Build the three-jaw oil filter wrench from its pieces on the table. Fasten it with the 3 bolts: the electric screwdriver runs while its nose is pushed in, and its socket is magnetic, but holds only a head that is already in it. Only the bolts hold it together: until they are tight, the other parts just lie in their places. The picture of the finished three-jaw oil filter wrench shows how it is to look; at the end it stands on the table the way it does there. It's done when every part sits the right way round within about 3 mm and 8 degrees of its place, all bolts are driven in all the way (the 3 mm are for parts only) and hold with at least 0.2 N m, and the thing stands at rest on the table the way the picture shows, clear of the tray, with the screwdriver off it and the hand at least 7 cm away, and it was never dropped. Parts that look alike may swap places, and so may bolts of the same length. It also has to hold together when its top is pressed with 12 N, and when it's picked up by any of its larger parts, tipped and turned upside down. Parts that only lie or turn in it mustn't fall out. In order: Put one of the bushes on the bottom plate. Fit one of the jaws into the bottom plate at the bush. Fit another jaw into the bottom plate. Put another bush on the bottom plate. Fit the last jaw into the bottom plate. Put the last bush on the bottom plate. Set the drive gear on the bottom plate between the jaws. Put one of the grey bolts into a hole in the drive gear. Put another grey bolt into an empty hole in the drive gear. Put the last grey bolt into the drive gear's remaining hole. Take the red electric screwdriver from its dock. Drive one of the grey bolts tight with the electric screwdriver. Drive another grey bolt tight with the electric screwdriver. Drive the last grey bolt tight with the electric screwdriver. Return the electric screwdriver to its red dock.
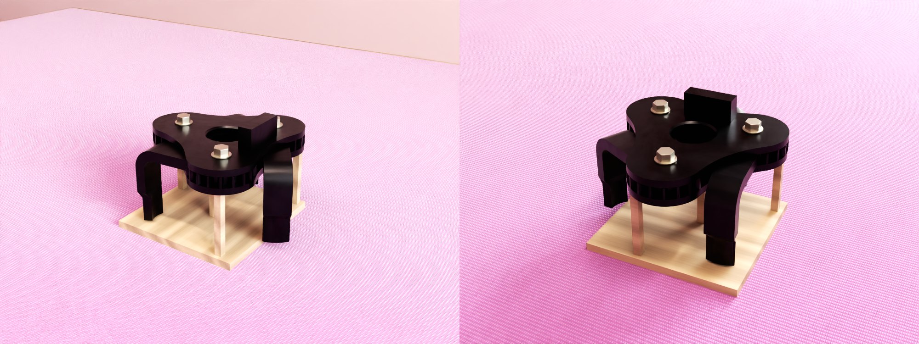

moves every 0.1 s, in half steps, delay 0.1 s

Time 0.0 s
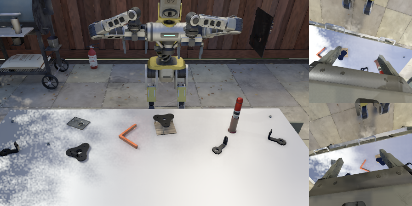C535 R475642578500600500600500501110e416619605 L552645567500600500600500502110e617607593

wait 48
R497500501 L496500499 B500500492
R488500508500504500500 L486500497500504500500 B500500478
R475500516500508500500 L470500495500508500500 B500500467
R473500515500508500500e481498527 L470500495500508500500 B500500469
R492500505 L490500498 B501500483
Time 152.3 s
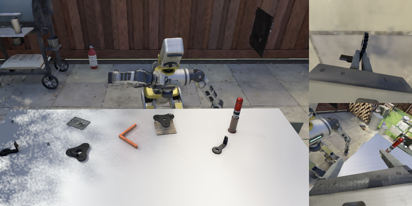C535 R528668539580545540560452436110e444673568 L635898637500600500479500402008e628770633

R498428499e490424494 L498422499501500498500e474426507
R500426500e485418490 L499420502e462424515
R500426500e480414486 L499416502e452420520
R501426498e475410482 L500418500e437422525
R503426499e467408479 L499420497e423426528
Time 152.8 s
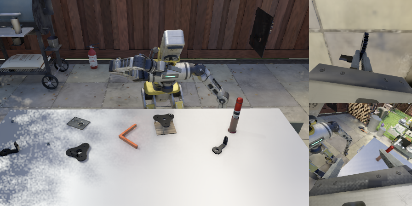C535 R527648539580544540559451436110e448655571 L635878637500600500479500402008e636749630

R503428499e461406474 L501422498e413426530
R501432496e455404472 L500426500e403430535
R501438496e450404470 L500432500e395434538
R501442496e445406466 L503436499e389438538
R501450496e443410465 L502442501e384444539
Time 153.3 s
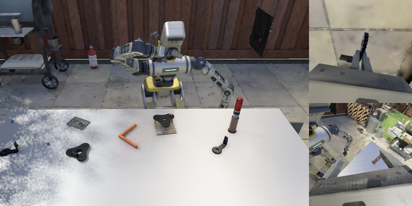C535 R527630539581544539558451435110e451640572 L635860637500600500479500402008e640732629

R503456497e439416463 L500450500e382452540
R503462497e439422463 L499458497e382460540
R502472494e441432464 L501466498e382468540
R500482494e445444466 L500474500e386476539
R501490496e448458467 Le394486536
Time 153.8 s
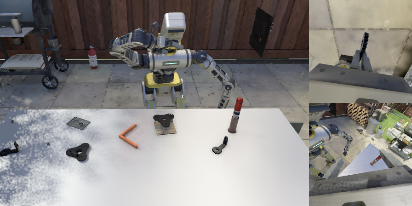C535 R528620539581544539558451435110e449629571 L635850637500600500479500402008e637723630

Re455470472 L500490500e403494533
Re459474473 Le409496529
Re464476477 Le416496527
Re472484483 Le433498523
Re481490488 Le453500516
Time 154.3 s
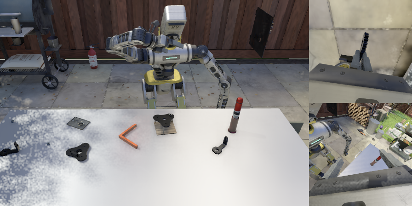C535 R528619539580545540559451436110e444626568 L635849637500600500479500402008e629722633

hold
hold
hold
hold
hold
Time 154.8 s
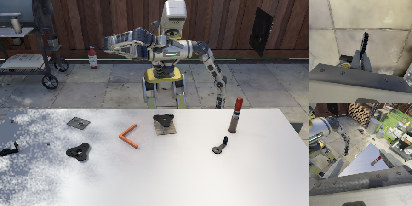C535 R528619539580545540560452436110e443626567 L635849637501600500479500402008e625722634

hold
hold
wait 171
L501496503
L501488503
L497484503e533482536
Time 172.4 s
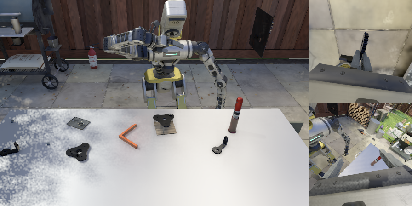C535 R528619539580545540560452436110e443625567 L635848637501600500479500402008e627721636

L497480501e534480552
L501470496e535474559
L505460493
L505456493
L502454494
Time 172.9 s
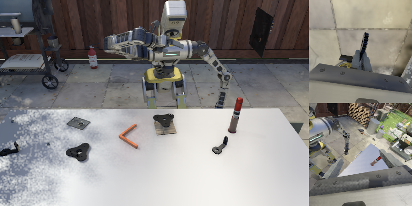C535 R528619539580545541560452436110e443626567 L635840637501600501479501402008e637713649

L501430496500502500500
L501404498
L501394496499504502500
L498396495499504504500
L497398490499506504500
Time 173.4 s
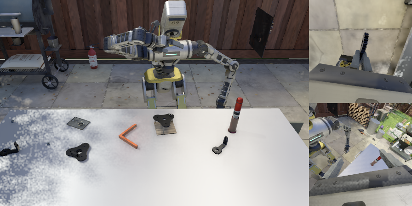C535 R528619539580545541560452436110e443626567 L636817636501600500476500403008e650692657

L497396486498508506500
L495398479495510507500
L492402471495512509500
L487402467495514509500
L487402463492518510500
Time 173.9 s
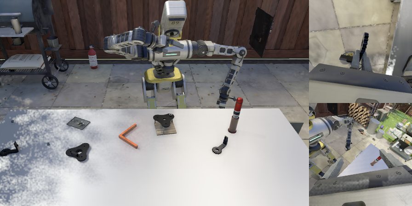C535 R528619539580545541560452436110e443626567 L635789630495600496467495406008e656666656

L484402459491518512500
L483402457491518512500
L480402458490520513500e487414495
L477406459490520513500
L474408456490518515500e480430507
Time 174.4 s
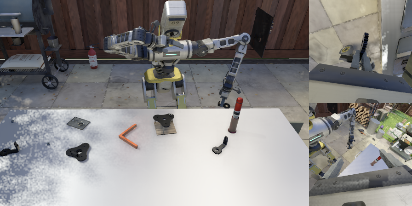C535 R528619539580545541560452436110e443626567 L630762619483598490452483414008e654642654

L472410455492518516500
L468408455491520518500
L462406459491520522500
L458406460491518524500
L456408459491518524500
